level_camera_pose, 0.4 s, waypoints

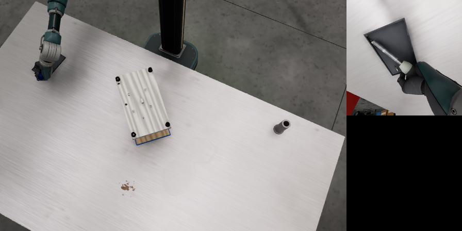R -670 1266 628, -95 31 -5, 32 92 -21, 0, tips 35 64 102, 20 38 67, 6 37 67, -9 33 61, -22 32 59. Base. Camera 1310, 1 95 31, 100 -1 0
R332817407405531495532592479000t500500500i500500500m500500500r500500500l500500500 B500500500

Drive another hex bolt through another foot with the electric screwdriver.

R332813409400507504506597475000t500501499i500506489m499508493r499510496l500508490
